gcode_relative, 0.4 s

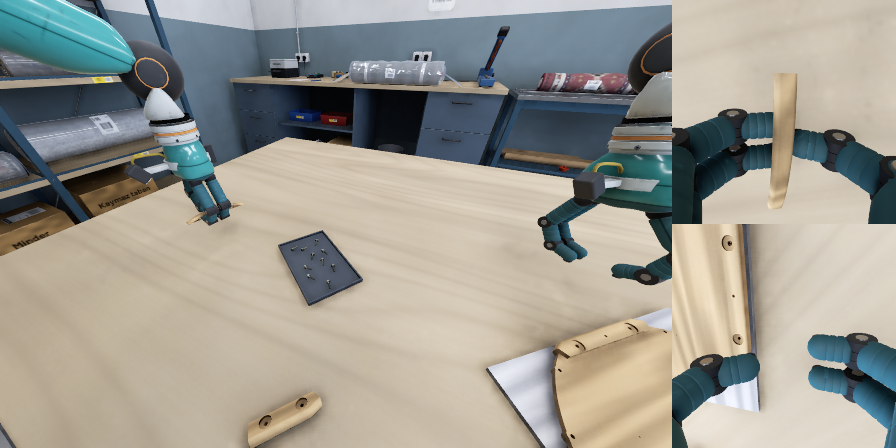R 522 -182 70, -21 -14 -97, 70 66 -25, 30, tips 0 -24 130, 12 23 131, -12 23 131. L 408 412 43, -1 -4 -100, 24 97 -4, 2, tips 0 11 128, 12 -8 130, -12 -8 130. Base. Head 26 36. Camera 187 38 292, 73 35 -59, 43 -90 0

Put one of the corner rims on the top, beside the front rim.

T1 G91 G1 X-45.6 Y36.0 Z15.1 A18.8 B-5.0 C11.2 S30.3
T2 G91 G1 X-3.1 Y-78.8 Z4.8 A-5.9 B7.4 C34.9 S0.0
